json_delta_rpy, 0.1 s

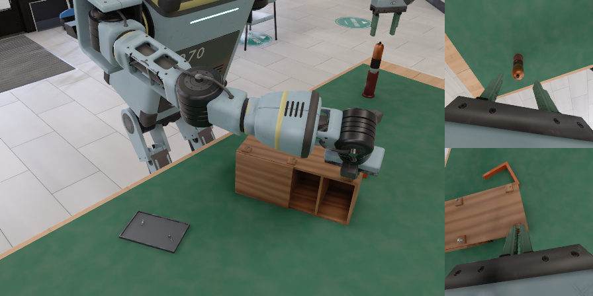R 620 -9 166, -18 51 -84, 94 34 0, 6. L 313 656 254, 0 0 -100, -57 -82 0, 62. Base. Camera 945 -726 752, -59 56 -58, 69 72 -1

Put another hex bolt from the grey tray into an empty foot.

{"right": {"position": {"x": 0.0, "y": 0.0, "z": -1.3}, "grip": 0.00}}
